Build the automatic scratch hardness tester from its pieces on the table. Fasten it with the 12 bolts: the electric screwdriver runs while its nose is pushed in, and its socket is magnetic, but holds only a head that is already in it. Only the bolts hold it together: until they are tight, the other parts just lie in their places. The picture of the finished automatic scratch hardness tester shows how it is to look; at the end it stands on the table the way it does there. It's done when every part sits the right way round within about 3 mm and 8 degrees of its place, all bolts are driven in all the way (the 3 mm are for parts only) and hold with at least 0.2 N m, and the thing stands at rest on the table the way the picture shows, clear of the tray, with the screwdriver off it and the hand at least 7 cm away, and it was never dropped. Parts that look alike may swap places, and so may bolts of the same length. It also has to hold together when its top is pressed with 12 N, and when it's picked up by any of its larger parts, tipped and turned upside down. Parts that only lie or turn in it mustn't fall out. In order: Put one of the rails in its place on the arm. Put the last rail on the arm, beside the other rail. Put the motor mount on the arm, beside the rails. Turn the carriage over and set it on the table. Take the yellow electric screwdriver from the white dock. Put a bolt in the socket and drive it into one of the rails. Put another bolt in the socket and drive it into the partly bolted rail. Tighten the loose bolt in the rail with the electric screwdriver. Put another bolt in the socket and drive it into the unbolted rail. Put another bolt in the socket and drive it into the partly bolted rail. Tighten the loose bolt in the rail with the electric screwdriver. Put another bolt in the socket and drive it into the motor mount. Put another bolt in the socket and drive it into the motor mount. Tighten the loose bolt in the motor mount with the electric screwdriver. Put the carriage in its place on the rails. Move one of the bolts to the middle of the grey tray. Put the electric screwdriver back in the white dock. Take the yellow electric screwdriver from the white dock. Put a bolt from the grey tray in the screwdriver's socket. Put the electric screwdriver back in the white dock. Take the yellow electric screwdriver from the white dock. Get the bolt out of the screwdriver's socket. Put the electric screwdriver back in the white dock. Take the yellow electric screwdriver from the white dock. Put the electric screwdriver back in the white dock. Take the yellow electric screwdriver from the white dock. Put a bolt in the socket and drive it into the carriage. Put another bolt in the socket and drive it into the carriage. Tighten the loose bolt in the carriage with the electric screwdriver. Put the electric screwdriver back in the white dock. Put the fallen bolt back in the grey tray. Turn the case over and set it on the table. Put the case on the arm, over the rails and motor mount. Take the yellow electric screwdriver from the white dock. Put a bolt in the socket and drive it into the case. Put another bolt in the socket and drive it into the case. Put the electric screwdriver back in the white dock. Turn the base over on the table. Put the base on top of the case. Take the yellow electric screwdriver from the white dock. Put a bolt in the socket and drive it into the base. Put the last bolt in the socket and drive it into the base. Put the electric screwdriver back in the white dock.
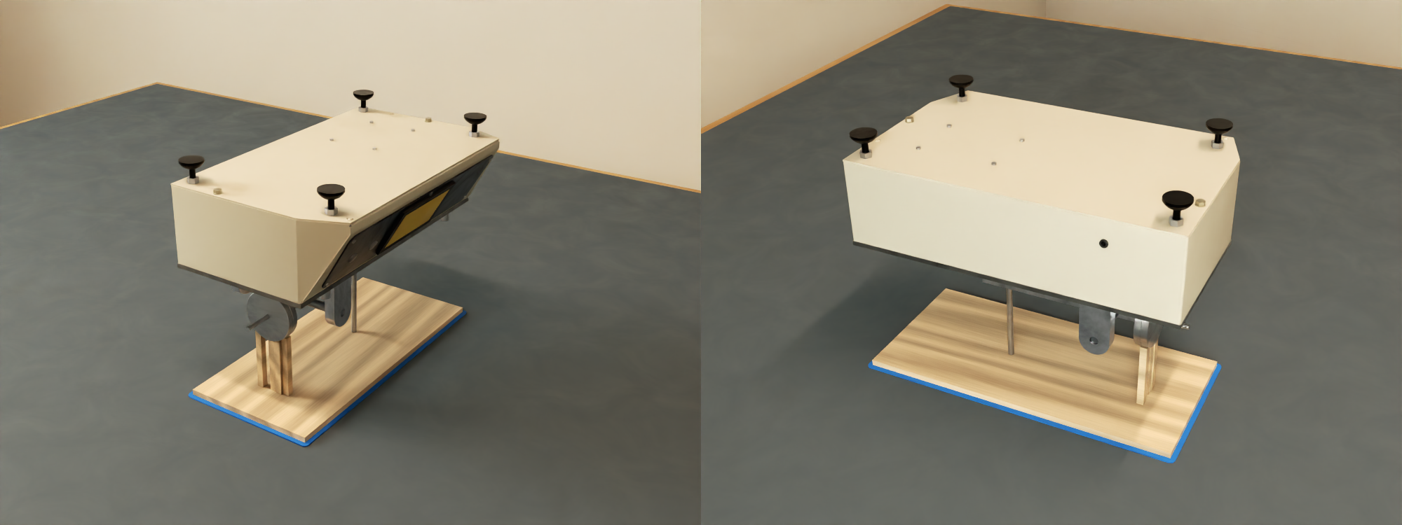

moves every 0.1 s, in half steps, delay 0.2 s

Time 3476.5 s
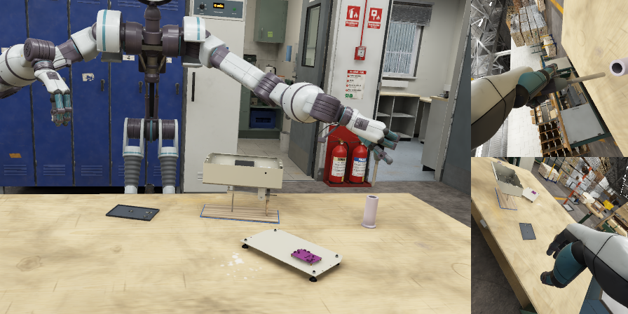C514 R349559608500600500564500423047t521524653i530591655m506592654e252541701 L629559585584539539456505590000t584382598i531447598m507446586e536530696

Li500501495m500498495
Lm500498495
Li501501495
Lm500498495
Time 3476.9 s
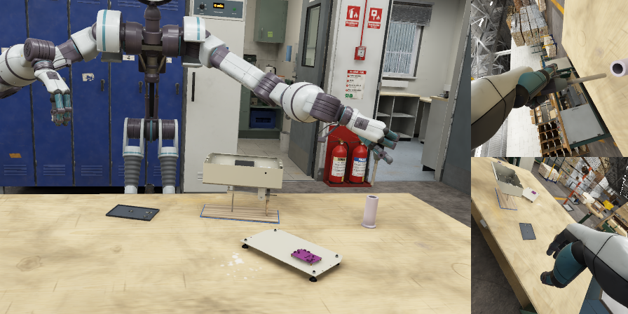C514 R349559609500600500564500423047t521524653i530591655m506592654e252541701 L629559585583540538456506590000t584382598i531448597m507447585e537530696

Li500501495
Li500501495m500498495
hold
Li500501495m500498495
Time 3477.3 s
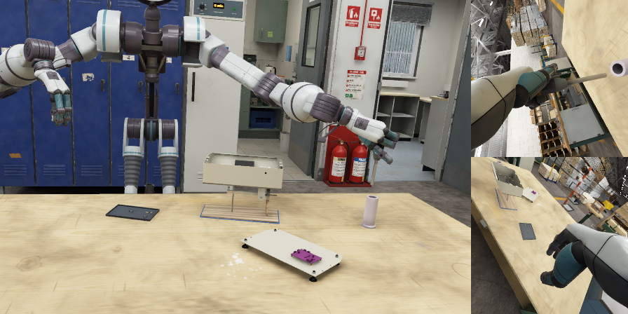C514 R349559608500600500564500423047t521524653i530591655m506592654e252541701 L629559585583540538456506590000t584382598i532450596m507447584e536530696

Li500501495
Lm500498495
Li500501495m500498495
hold
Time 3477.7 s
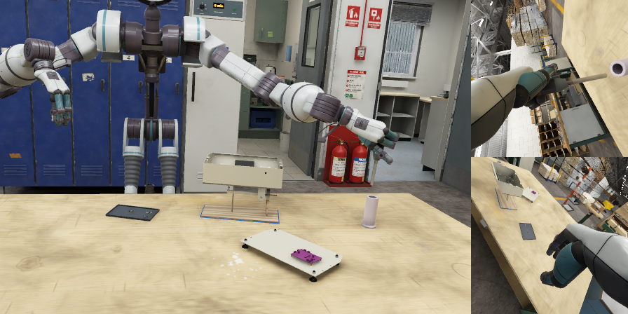C514 R349559608500600500564500423047t521524653i530591655m506592654e252541701 L629559585583540538456506590000t584382598i531451594m507448584e536530696

Li500501495m500498495
hold
Li500501495m500498495
hold
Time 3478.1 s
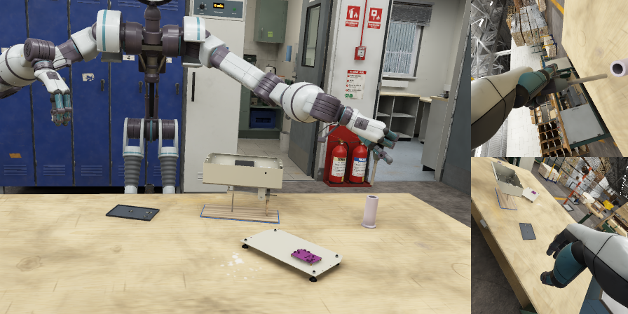C514 R349559608500600500564500423047t521524653i530591655m506592654e252541701 L629559585583540538456506590000t584382598i531452593m507448583e536530696

Lm500498494
Li501500495
hold
Li500500495
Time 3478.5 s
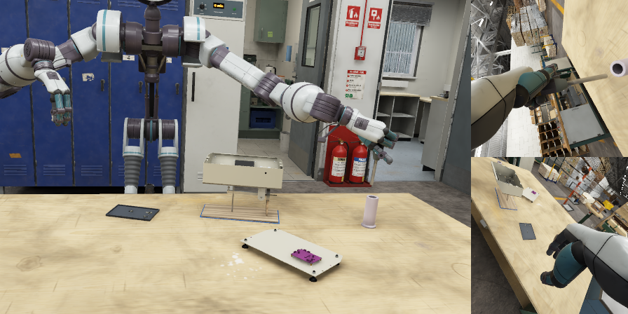C514 R349559608500600500564500423047t521524653i530591655m506592654e252541701 L629559585583540538456506590000t584382598i531453592m508449583e536530696

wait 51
Rt500499500i500502500m500499500
Rt500491501i499512502m500489496
Rt500479502i496521502m501473476
Rt500468500i493531499m502465452
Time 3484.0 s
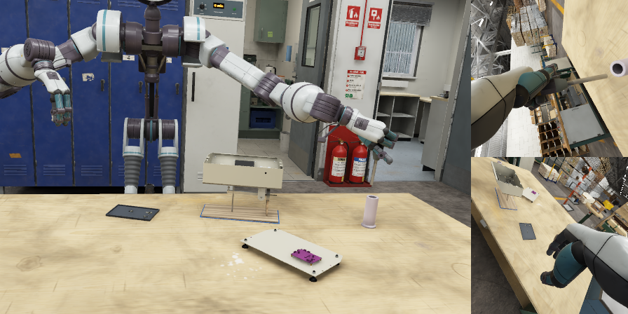C514 R349559608500600500564500423047t521524653i530591655m506592654e252541701 L629559585583540538456506590000t584382598i531453592m508449582e536530696

Rt501474498i493527496m502475446
Rt500481496m502490464
Rt500491498m501498488
Rm500500496
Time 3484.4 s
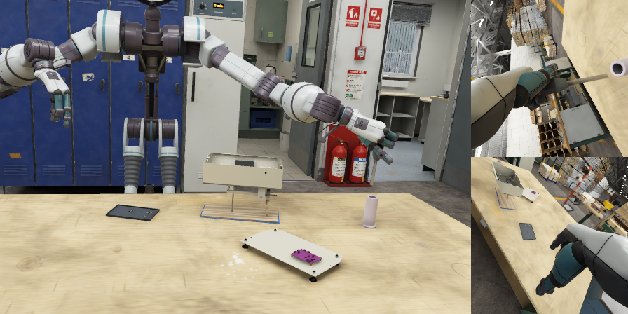C514 R349559608500600500564500423074t521495654i523623655m508556609e252541701 L629559585583540538456506590000t584382598i531453592m508449582e536530696

hold
hold
hold
hold
hold
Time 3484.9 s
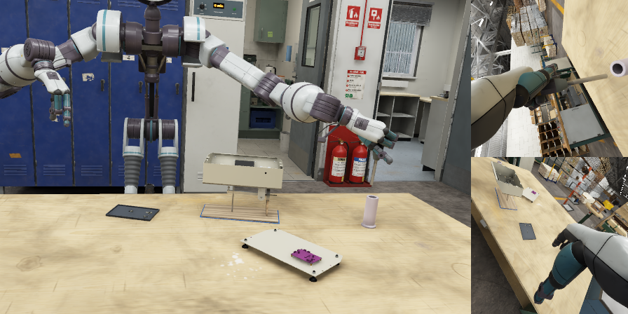C514 R349559608500600500564500423085t521486652i522629653m508554593e252541701 L629559585583540538456506590000t584382598i531453592m508449582e536530696

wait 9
R500500500t500506502i500492502 L498498502
R505504497t500510502i500489502 L486494500500504502500
R514510492t500509501 L469490501500506502500
R527520485500502498500i500494500 L443482502498512502500e525516543
R537530476t500503500i500496500 L418474502498516500500
R546538470502502498500t500504500i500496500 L402470503498520500500
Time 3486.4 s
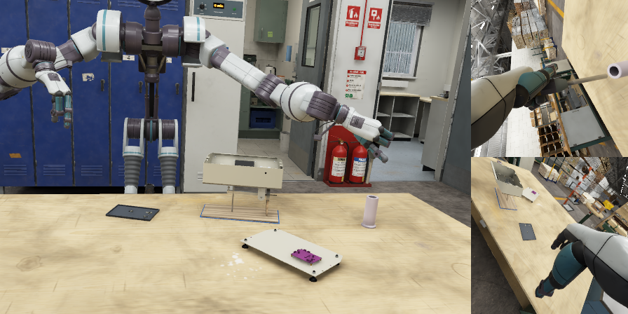C514 R351561607501600500564500423070t522496654i522618655m508554593e253543700 L625558585584540535459505591000t584382598i531453592m508449582e538531699

R553546465502502498500t500505500i500495500 L396474502500520502500e526516549
R558546460500502498500i500495500 L396472500500520502500
R556546459500504498500t500504500i500495500 L399468498500520502500
R554548461500504498500t500504500i500495500 L398466500498520502500
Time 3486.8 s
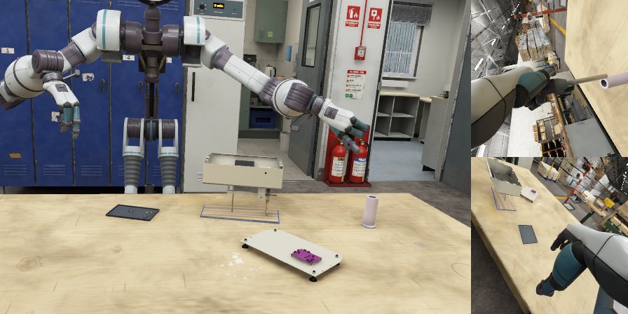C514 R361570600502600502563500422063t522500653i522613655m508554593e263551694 L604552585589540521474507596000t584382598i531453592m508449582e544536711

R553550463500504498500t500504500i500495500 L396466502498520502500i501500495e511500520
R555550463500502498500t500504500i500495500 L398466502500520502500
R556546461500502498500t500504500i500495497 L400466502500520502500
R556546459500504498500t500504500i500495495 L398470500500520502500
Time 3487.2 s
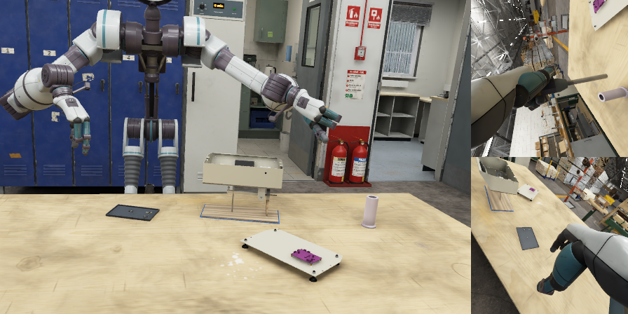C514 R373580592504600504561501421055t522505653i522607655m508554593e275559687 L583546584591540506490508599000t584382598i531453591m508449582e547537718

R556546461500504498500t499504500i500495492 L397468496500520502500e500500498
R556542459499502496500t500504500i501496492 L393466495500520502500i500500495
R554544459499502496500t500504498i501496492 L393466497500520502500
R554544459500504498500t500504496i501496492 L392466499497520504500e494500489
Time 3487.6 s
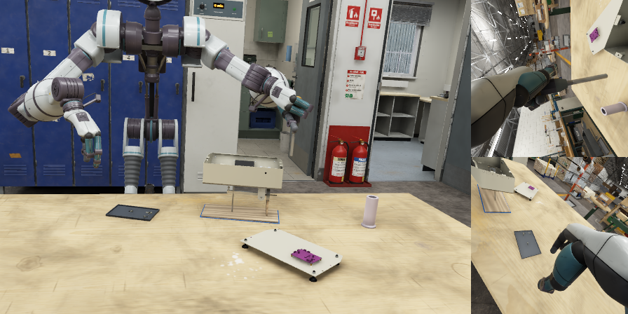C514 R385590584505600505559501420047t521509653i522599648m508554593e288565681 L561539583591541492505508600000t584382598i531453591m508449582e548537720

R556546461500504498500t500505493i501496492 L394466499497522504500
R556546461t500504492i501496493 L397468498500522502500
R554548461498502498500t501504492i501496496 L399470498500522502500
R554546461499504496500t502505491i501496498 L399468498500520502500
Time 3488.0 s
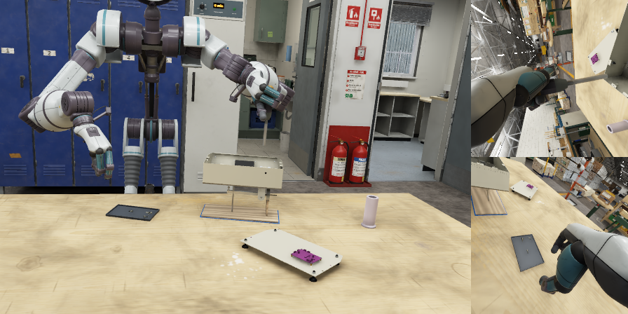C514 R397599575507600506558501419038t522515648i524593638m508554593e301568675 L538533583588541477521509597000t584382598i531453591m508449582e547538718

R551546462501504496500t502505491i501495500 L398468500500520502500e488496476
R542536469t502505491i501495500 L396468500500522502500
R531526477t501504495i501495501 L396464500499522504500
R516518489498502500500t500504497i500495500 L396466500499522504500
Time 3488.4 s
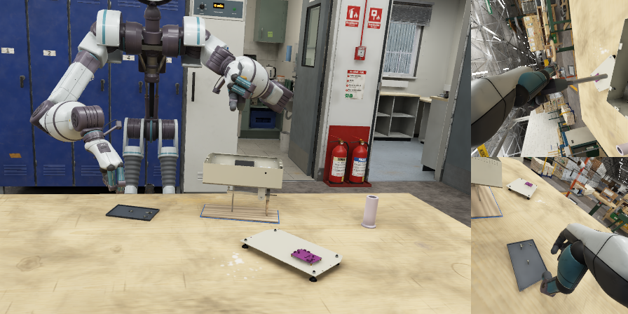C514 R408609567509599508556501417029t524522637i525588635m508554593e314571671 L516526582584541464535510593000t584382598i531453591m508449582e544538714

R507508495t500504499i500495500 L397466498500522502500
Ri500495500 L405468497500520502500
Rt500504500i501495500 L411472498500520502500e480494466
Rt500505500i501495500 L433478500500516502500
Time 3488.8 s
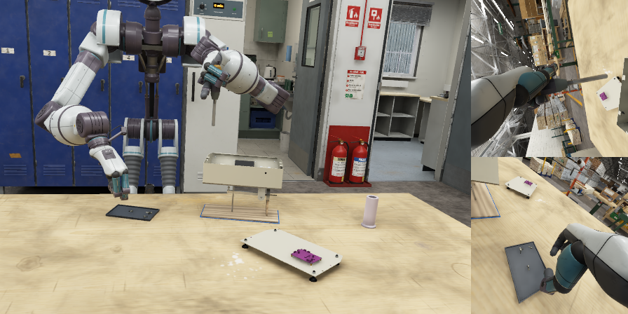C514 R412612565509599507556501417021t524527633i526582635m508554593e319571669 L494520581576542451550510586000t584382598i531453591m508449582e540539707

Ri501495500 L453486502500510502500
Rt500505500i500495500 L478494500
Rt500504500i500495500 L492498499500502502500
Rt500505500i500495500 L500498500
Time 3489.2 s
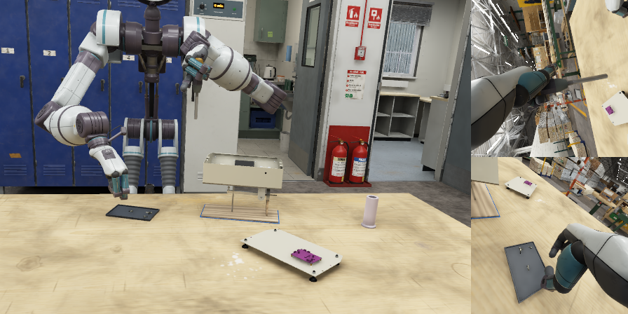C514 R412612565510599507556500417013t524532633i527576635m508554593e319571669 L481516581571542443558511581000t584382598i531453591m508449582e536538701

Rt500504500
Rt500505500 L500498502502500500500
Rt500504500
Rt500505500
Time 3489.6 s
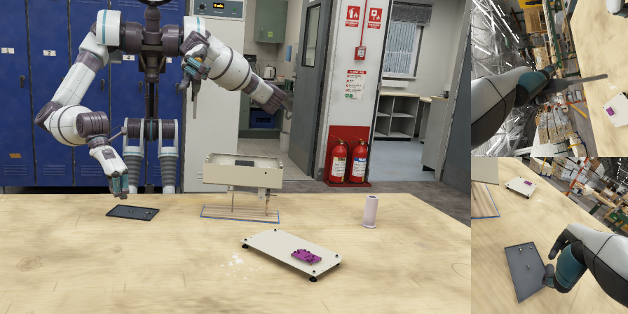C514 R412612565510599507556500417005t524537633i527571636m508554593e319571669 L481516580571542443558511581000t584382598i531453591m508449582e536538701

Rt500505500
Rt500505500
Rt500501499i500499499
Rt500502498i501497498m500500498 L500498500
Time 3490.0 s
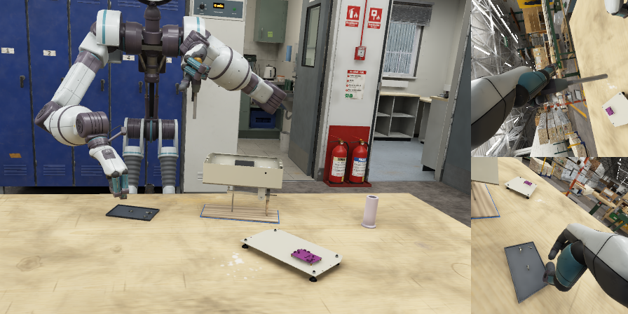C514 R412612565510599507556500417000t524543633i527571635m508554593e319571669 L481516581571542443558511581000t584382598i531453591m508449582e536538701

Rt500503498i501495498m500499496
hold
Rm500500496
Rt500499502i499504502m500500503
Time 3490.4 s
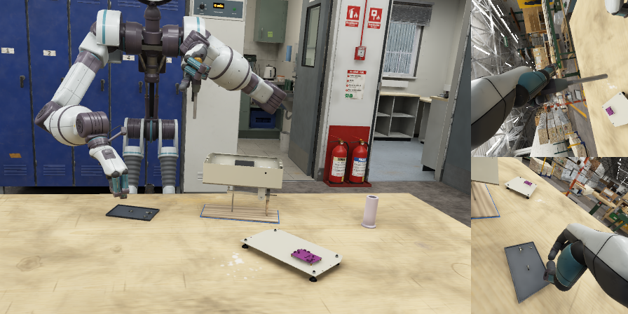C514 R412612565510599507556500417000t524546632i528567634m508554590e319571669 L481516580571542443558511581000t584382598i531453591m508449582e536538700

Rt500499502m500500503
Rm500500503
Rm500501502
Rm500501501
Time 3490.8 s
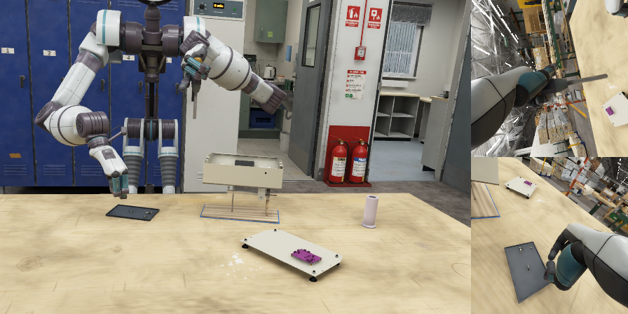C514 R412612565510599507556500417000t524546633i527570635m508553592e319571669 L481516580571542443558511581000t584382598i531453591m508449582e536538700

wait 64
R502502502500508498500
R503506507500518498500
R506514513500534500500
R509518518500550502500
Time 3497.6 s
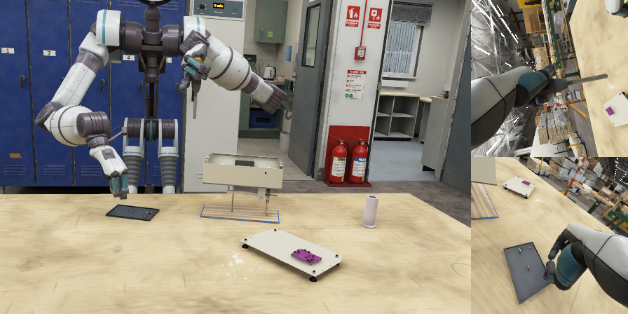C514 R412612565511599507552500415000t524546633i527571636m508554593e319572670 L481516580571542443558511581000t584382598i531453591m508449582e536538700

R512522522500560502500
R514524523498564502500
R512526522498568502500
R514524525500568502500e571534535
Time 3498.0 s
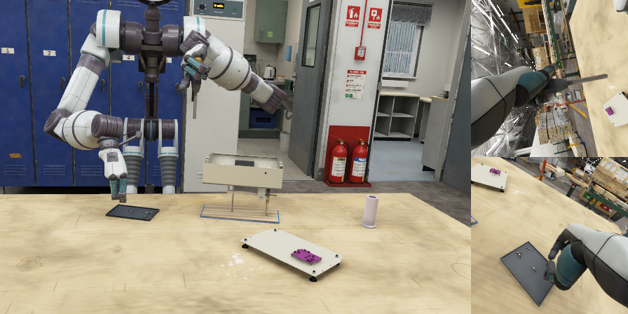C514 R414616568513599503518501402000t524546633i527571636m508554593e324579677 L481516580571542443558511581000t584382598i531453591m508449582e536538700

R514526523500562502500e554516516
R513528521499554504500e540504503
R506530513499538504500
R505528507500522502500
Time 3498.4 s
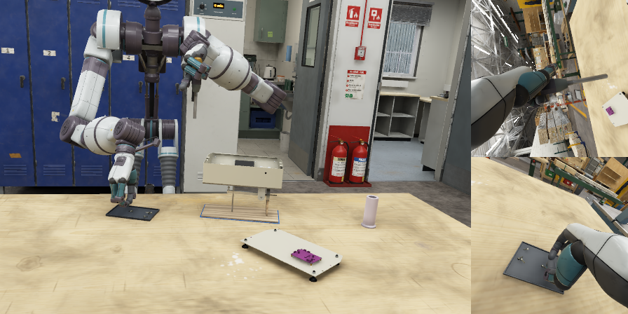C514 R416622573513599497472501404000t524546633i527571636m508554593e337586684 L481516581571542443558511581000t584382598i531453591m508449582e536538700

R502522502500510502500
R502514502
hold
hold
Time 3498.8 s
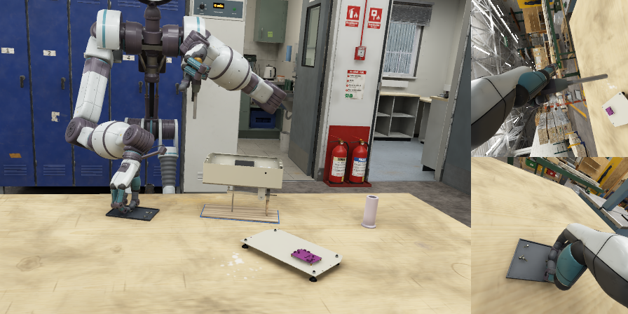C514 R417627574512599495458500409000t524546633i527571636m508554593e342587685 L481516580571542443558511581000t584382598i531453591m508449582e536538701

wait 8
R500502500
hold
R500504500
R500506500
hold
hold
Rt500502500i501497500
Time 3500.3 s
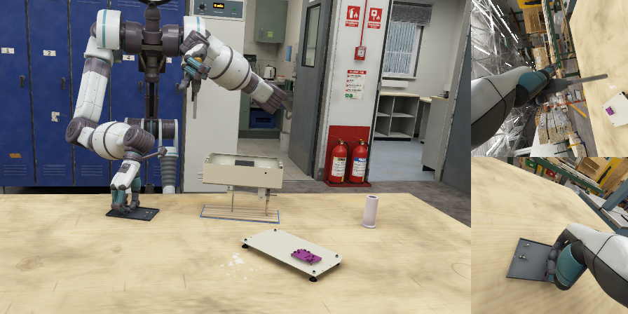C514 R417627574511599494458500409000t524546633i527570635m508554593e342587685 L481516581571542443558511581000t584382598i531453591m508449582e536538701

Rt500504500i501495500
hold
Rt500503501
Rt500499500i499500500
Rt500501499i500498499m500500498
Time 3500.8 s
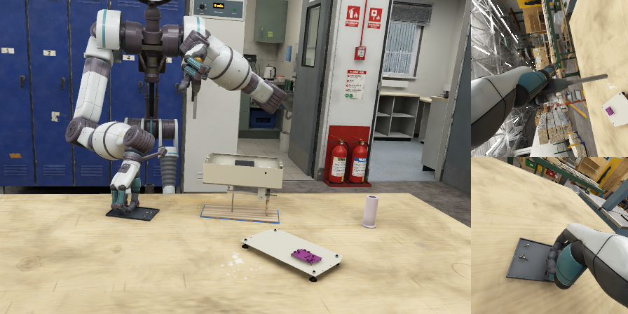C514 R417628574511599494458500409000t524549633i528567635m508554593e342587685 L481516581571542443558511581000t584382598i531453591m508449582e536538701

Rt500503498i500496498m500499496
hold
Rt500502499i500497499m500500496
Rm500500496e555526542
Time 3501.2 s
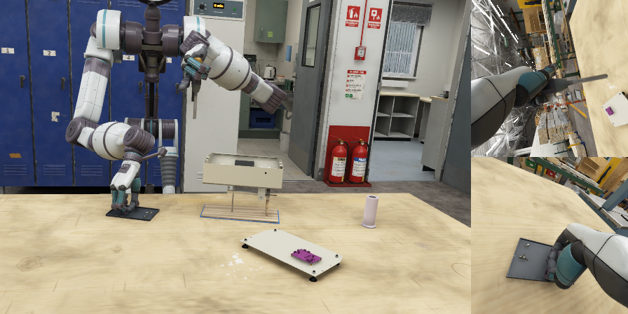C514 R417628574511599495458500409000t524549632i528566635m508554591e342587685 L481516581571542443558511581000t584382598i531453591m508449582e536538701

Rm500500496
Rm500500496
R498504500i500498499
Rm500501498
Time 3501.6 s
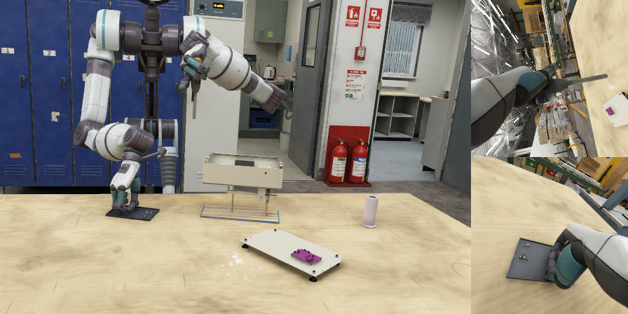C514 R417628574512599495458501409000t524549632i528565635m509554586e349590691 L481516580571542443558511581000t584382598i531453591m508449582e536538701

hold
hold
hold
hold
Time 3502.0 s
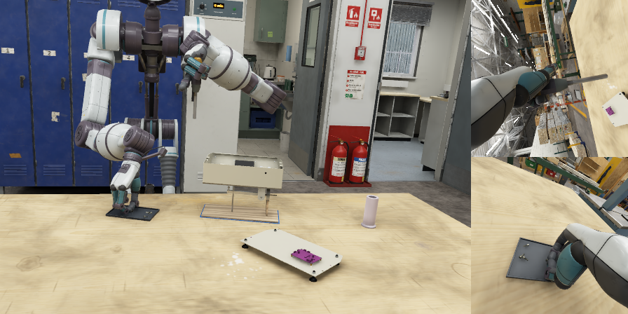C514 R417628574511599495458500409000t524549632i528565634m509555583e349590691 L481516581571542443558511581000t584382598i531453591m508449582e536538701

hold
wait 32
R500496500e493496493 L494502499
R500488500502496500500e482492485 L486504500
R500470502500486500500e458486474 L474506497
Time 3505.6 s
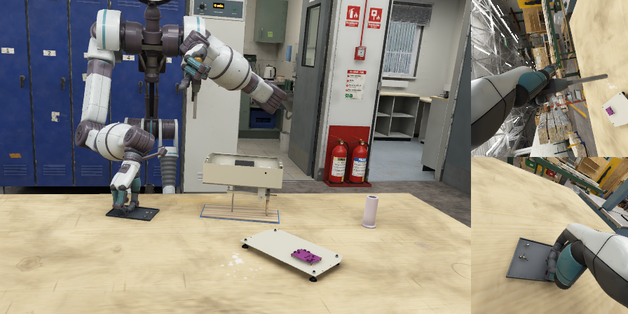C514 R417628574511599495458500409000t524549632i528565635m509555583e349590691 L481516581571542443558511581000t584382598i531453591m508449582e536538701

R499454504500476498500t501503499m500500499e437480468 L464506496
R497444506500466490500i501497499m500500498 L454510496
R495440507502458480500m500501497e424486493 L444512496
R492440511502460464500m500501497 L440514495
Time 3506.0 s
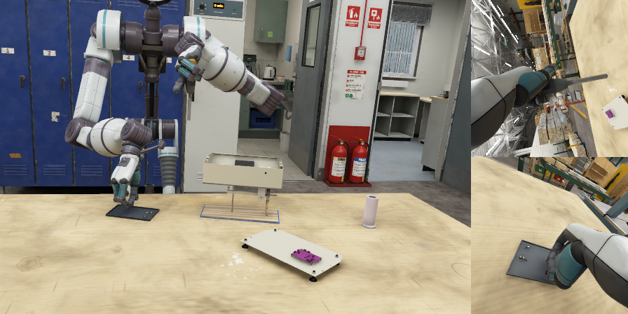C514 R417621575512599496470500405000t524549632i528565635m509555582e341588686 L475517580571542443558511581000t584382598i531453591m508449582e533540698

R490436510503466450500i500498499m500500499 L436512495
R488438512506470442500m500499501 L436516495
R486436510509472439500m500499502 L436516495
R488436508511474437500m500500502 L436516495e458510472
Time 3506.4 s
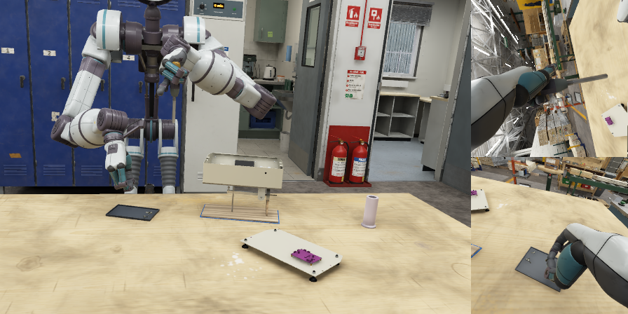C514 R417608577538592503497505400000t524549633i528565635m509556580e326586687 L462520579571542443558511581000t584382598i531453591m508449582e524543692

R490438508515474438500 L436516495
R492440511519474440500m500500501 L436514495
R494442511521474441500 L436516495
R497442508523476439500 L438514495
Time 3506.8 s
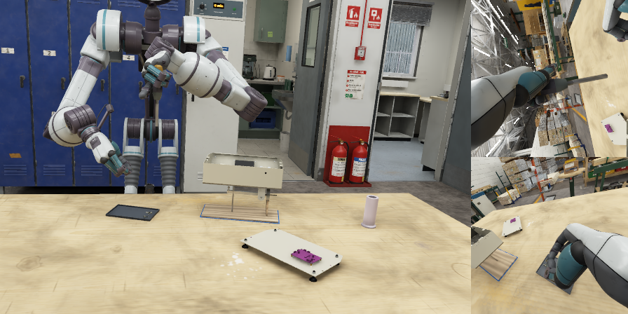C514 R416594580570568521519510402000t524549633i528565635m509555582e316585690 L449524577571542443558511581000t584382598i531453591m508449582e515545685

R497442504525476441500 L440512495
R499444506526476446500 L448512495500502502500m500498495e465504480
R500448510527476450500 L459510493
R503460509523480463500 L472506495
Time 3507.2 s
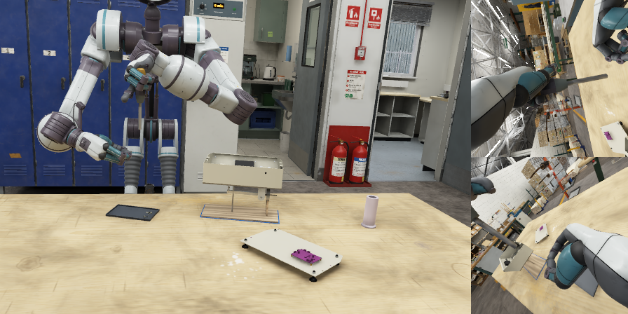C514 R416580583585530543541513410000t524549633i528565635m509555582e319585688 L436527576571542443558511581000t584382598i531453591m508449582e504548680

R503470505514486476500 L482502497i500500495m500498494
R500484502508494487500 L492500499
R500494502503498494500
hold
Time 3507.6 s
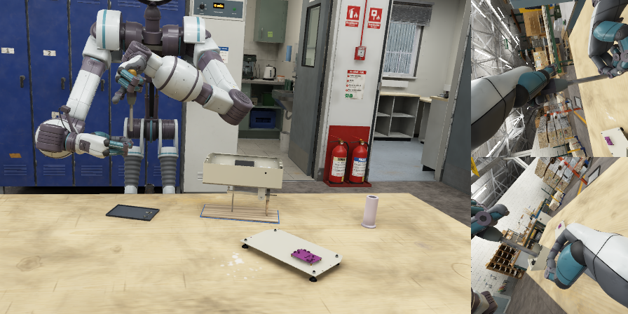C514 R417571585583504556555514418000t524549633i528565635m509555582e327585685 L430528575571542443558511580000t584382598i531454591m508450581e499548677

hold
R500502500
hold
hold
hold
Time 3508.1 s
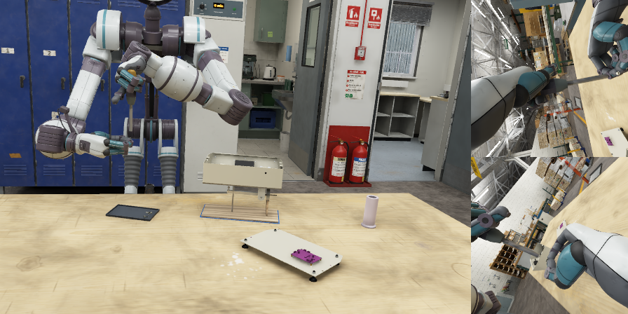C514 R416571585583502556555514418000t524549633i528565635m509555582e327585685 L430528575570542443559511580000t584382598i531454591m508450581e499548677

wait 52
Rm500500501
R500496500m500500502
R500492500
R500488498m500500502
R502484498m500500502
R502482500
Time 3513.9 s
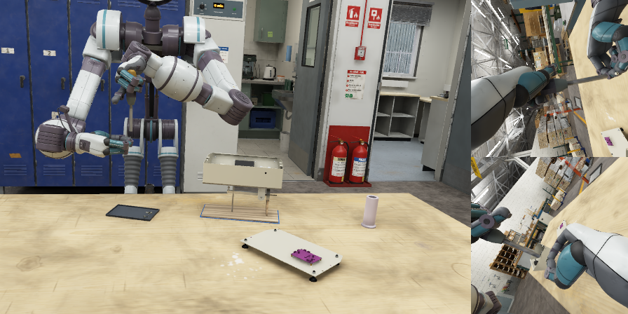C514 R416570585583502556555514418000t524549633i528565635m509555584e327585685 L430528575570542443559511580000t584382598i531454591m508450581e499548677

R502482500 Li500500495
R500486498
R500490498
R500496500
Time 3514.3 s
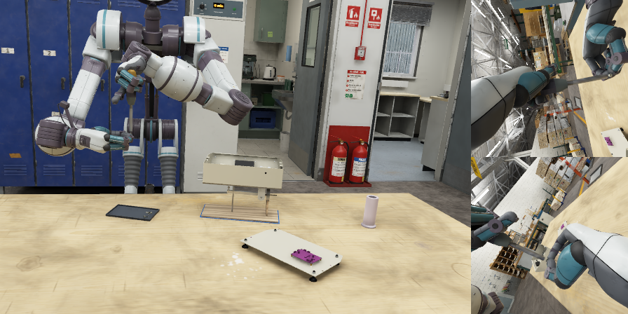C514 R417566584583502556555514418000t524549633i528565635m509555586e327585684 L430528575570542443559511580000t584382598i531454590m508450581e499548677

R500496500
hold
hold
R498498500i500497499
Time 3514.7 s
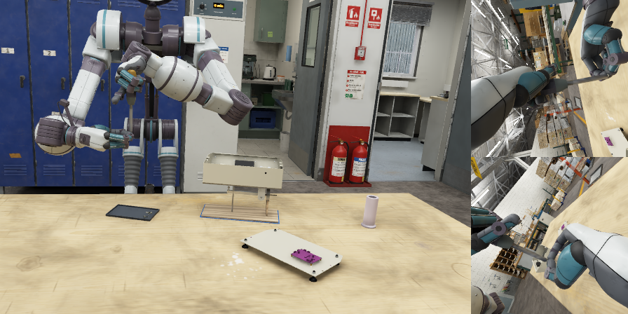C514 R417565584583502556555514418000t524549633i528565635m509555586e327584683 L430528575570542443559511580000t584382598i531454590m508450581e499548677

R496498501t500504499m500500499
Ri501496498
R499500504t501505498m500500498
R503500505t501506497i501495497m500500498
